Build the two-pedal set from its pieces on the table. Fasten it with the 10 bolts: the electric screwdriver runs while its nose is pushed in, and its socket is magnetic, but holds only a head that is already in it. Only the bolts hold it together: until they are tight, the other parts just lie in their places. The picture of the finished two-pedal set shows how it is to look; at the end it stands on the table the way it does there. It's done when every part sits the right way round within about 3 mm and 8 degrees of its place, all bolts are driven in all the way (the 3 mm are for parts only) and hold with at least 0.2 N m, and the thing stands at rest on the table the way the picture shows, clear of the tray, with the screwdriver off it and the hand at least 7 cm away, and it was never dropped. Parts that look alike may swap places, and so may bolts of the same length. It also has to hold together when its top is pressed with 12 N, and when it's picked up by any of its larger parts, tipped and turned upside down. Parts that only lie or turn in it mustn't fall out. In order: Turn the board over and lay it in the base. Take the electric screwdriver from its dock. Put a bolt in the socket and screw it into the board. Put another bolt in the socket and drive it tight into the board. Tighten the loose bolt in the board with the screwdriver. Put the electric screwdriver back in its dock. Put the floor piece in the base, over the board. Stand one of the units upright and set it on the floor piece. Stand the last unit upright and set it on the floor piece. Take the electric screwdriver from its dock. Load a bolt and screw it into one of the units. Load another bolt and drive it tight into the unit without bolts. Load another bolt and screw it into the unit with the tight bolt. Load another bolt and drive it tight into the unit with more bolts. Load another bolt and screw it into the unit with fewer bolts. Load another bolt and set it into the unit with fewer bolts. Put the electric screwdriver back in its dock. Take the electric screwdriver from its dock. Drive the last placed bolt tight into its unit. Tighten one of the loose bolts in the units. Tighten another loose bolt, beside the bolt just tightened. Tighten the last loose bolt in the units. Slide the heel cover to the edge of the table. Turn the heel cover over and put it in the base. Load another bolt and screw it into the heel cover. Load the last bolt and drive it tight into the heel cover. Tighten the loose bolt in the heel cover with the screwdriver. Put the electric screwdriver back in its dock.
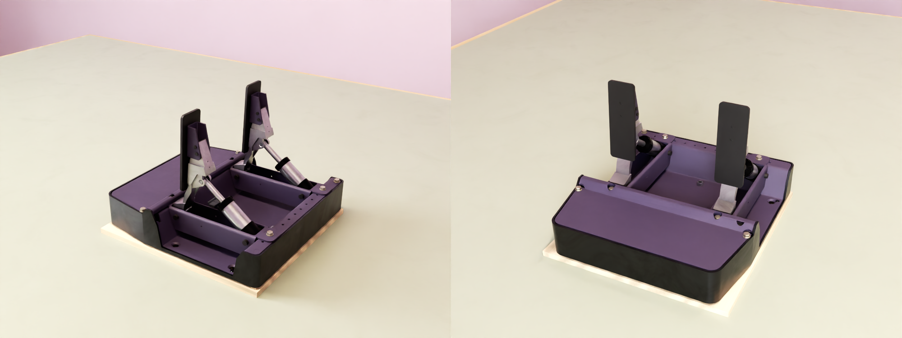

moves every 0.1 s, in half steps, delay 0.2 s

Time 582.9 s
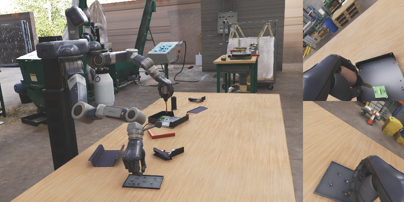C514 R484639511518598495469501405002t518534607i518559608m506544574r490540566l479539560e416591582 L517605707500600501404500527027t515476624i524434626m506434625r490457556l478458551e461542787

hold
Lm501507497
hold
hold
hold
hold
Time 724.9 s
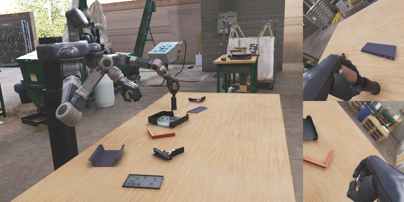C514 R470588607499600499600501496002t518534607i518560608m506543574r490540566l479539560e395587573 L535614777501600501404501473024t515474625i525435626m505434626r490457556l478458551e439550805

R486488478500506500500 L498510499
R496496492
hold
R500500500499500502500 L498510499
hold
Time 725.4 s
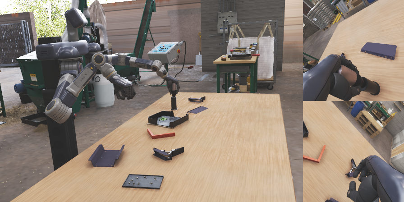C514 R465584600500600499599500489002t518534607i518560608m506543574r490540566l479539560e390584570 L535614777502600502404502473024t515474625i526435626m505435626r490457556l478458551e439550805

hold
hold
Lt504476493
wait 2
L498508499
L500506500
L500502500
L500500500t503484496i498509497m500505498
Lt501496500i499502500m500501500
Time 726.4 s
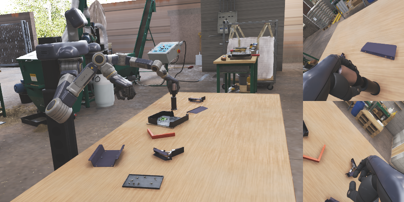C514 R465584599499600499599501489002t518534607i518560608m506543574r490540566l479539560e390583570 L535614777501600502404502473024t515474625i526436626m505435626r490457556l478458551e439550805

L497498501t500501500i500499500m500499500
Lt500502500i500497500m500497500
Lt500502500i500496500m500496500
Lt500504500i500493500m500494500r500501501l500500501
Lt501510499i499488499m500489500r500502503l501502504
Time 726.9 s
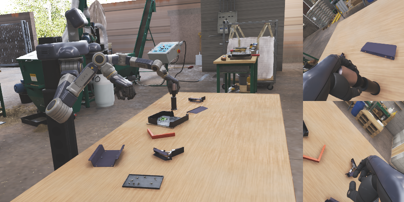C514 R465584600499600499599501489002t518534607i518560608m506543574r490540566l479539560e390583570 L535614777501600501404501473030t514478625i526433626m505433626r490457556l478458551e439550805

Lt501510498i498490499m501492499r500501503l500501503
Lt500505499i498494499r500502506l501502505
Lt500499500i499499500r500501505l500500503
Lt500501500i499496500m500495500r500500504l500500503
Lt500502500r500500502l500500502
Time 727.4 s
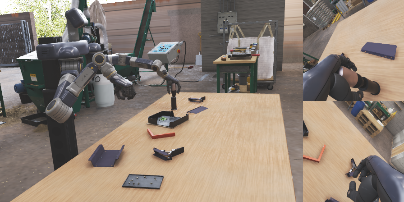C514 R465584600499600499599501489002t518534607i518560608m506543574r490540566l479539560e390583570 L535614777501600501404501473050t515487624i524421625m506423625r490459560l478460555e439550805

Lr500500503l501501503
hold
L498492499
L498470499
L497446501
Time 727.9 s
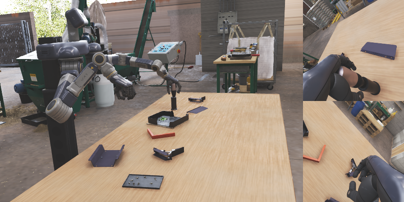C514 R465584600499600499599501489002t518534607i518560608m506543574r490540566l479539560e390583570 L535614777501600501404501473056t515489624i523418625m506418625r490459566l479461560e439550805

L497430501
L498424499e500460500
L498422499
L500426500
L498442499
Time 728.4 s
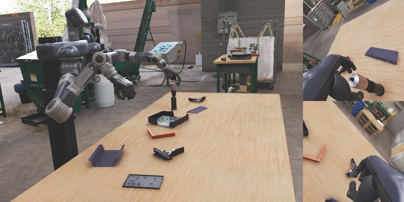C514 R465584600499600499599501489002t518534607i518560608m506543574r490540566l479539560e389583571 L535596777501600501404501473056t515489624i523418625m506418625r490459566l479461560e438541805

L498460499
L498480499
Le503490497
hold
hold
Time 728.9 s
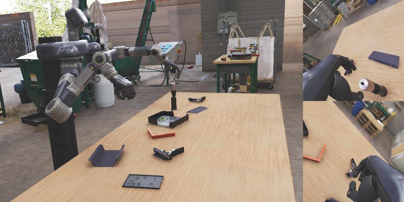C514 R465584600499600499599501489002t518534607i518560608m506543574r490540566l479539560e389583571 L535587777501600501404501473056t515489624i523418625m506418625r490459566l479461560e438537805

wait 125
Rt500498503i499503505
Rt500487512i497515514
Rt500473518i496532517
Rt499462514i497538511
Rt498468506i500530502
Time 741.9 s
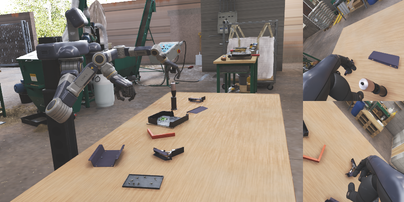C514 R465584600499600499599501489013t518528614i516569618m506543574r490540566l479539560e390583570 L535587777501600501404501473056t515489624i523418625m506418625r490459566l479461560e438536805

Rt497479499
Rt498491498
hold
hold
hold
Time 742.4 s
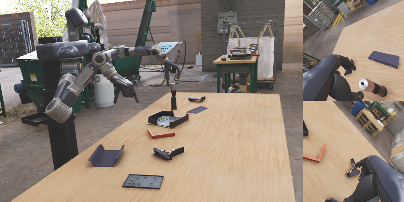C514 R465584600499600499599501489070t515489623i515604624m506543574r490540566l479539560e390583570 L535587777501600501404501473056t515489624i523418625m506418625r490459566l479461560e438536805

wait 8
R501502498500502500500 L494498498
R507510486500514500500 L483498494500502500500
R517518470500526500500e500502500 L469498491500506500500
R523528457501538498500 L454498486500508500500
R529538447501548498500 L445496483500510500500
R536546438500554500500 L440496479500512500500e459496515
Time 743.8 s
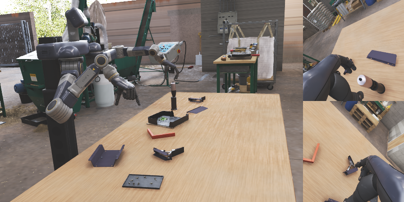C514 R469588594499600500596501472070t515488623i515604624m506543574r490540566l479539560e390584571 L529587775501600502403501476056t515489624i523418625m506418625r490459566l479461560e434536807

R540548433498558499500e527508503 L436498478499514502500
R542548432498560499500 L436498478499514502500
R542546434498560499500 L435494480499514502500
R539546435498560499500 L433496479499512502500
R541544436498558499500e549498504 L433496479497512501500e452498511
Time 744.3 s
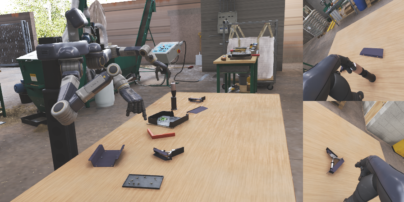C514 R480601576499600501568501426070t515488623i515604624m506543574r490540566l479539560e397587573 L512586769501600502401501488056t515489624i523418625m506418625r490459566l479461560e421535811

R541544436498558499500 L433496479497514501500
R542544434498560499500 L434494482500514500500
R544546433498560499500 L434494482500512500500
R544546433498558499500e572482512 L435494480499512502500e451498502
R541544436499556497500 L440494479499512502500
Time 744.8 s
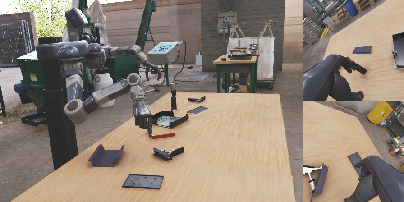C514 R491612560498600501524501403070t515488623i515604624m506543574r490540566l479539560e409587575 L496585764501600501400501499056t515489624i523418625m506418625r490459566l479461560e409536813

R537538441499552497500 L446494479499512502500
R531530454498542499500 L455498484499510502500
R522520467498530499500 L467498491500508500500
R512510485501516498500 L480500495
L492500499
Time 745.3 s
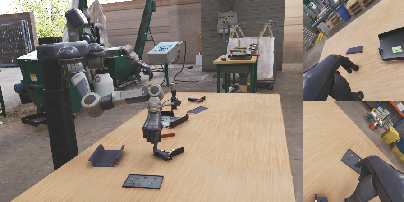C514 R501623545498600501479500402070t515488623i515604624m506543574r490540566l479539560e428582579 L482584759500600501400500509056t515489624i523418625m506418625r490459566l479461560e397536813

Le502492501
R498498499498500499500
hold
hold
hold
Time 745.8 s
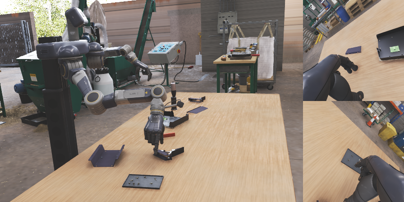C514 R502624543499600501474501403070t515488623i515604624m506543574r490540566l479539560e431579581 L481584759500600501401500511056t515489624i523418625m506418625r490459566l479461560e395536813

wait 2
B499503498
B497514490
B493530479
B491543471
B489548468
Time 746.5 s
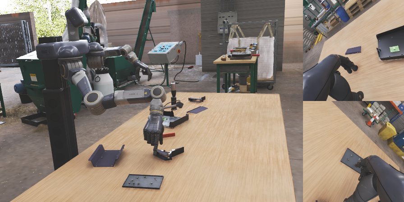C514 R499625544499600501472501404070t515488623i515604624m506543574r490540566l479539560e427579586 L482583759500600502401500513056t515489624i523418625m506418625r490459566l479461560e398536819

B490545469
B492536474
L500496487500500500500 B496522484
L500496487 B497510493
B495513490
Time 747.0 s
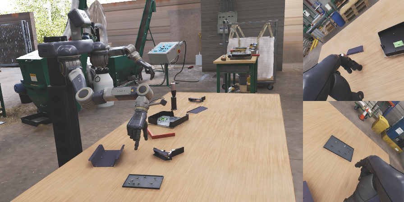C514 R481623557499600500463500407070t515488623i515604624m506543574r490540566l479539560e416579601 L486584773500600500403500523056t515489624i523418625m506418625r490459566l479461560e408536836

B490526480
B485540471
B482546468
B483545470
B487536475
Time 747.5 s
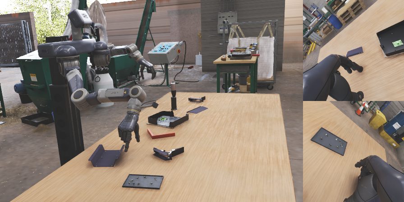C514 R470625560499600502457501410070t515488623i515604624m506543574r490540566l479539560e407579612 L489583775500600501404500529056t515489624i523418625m506418625r490459566l479461560e414536847

B492521485
hold
hold
hold
hold
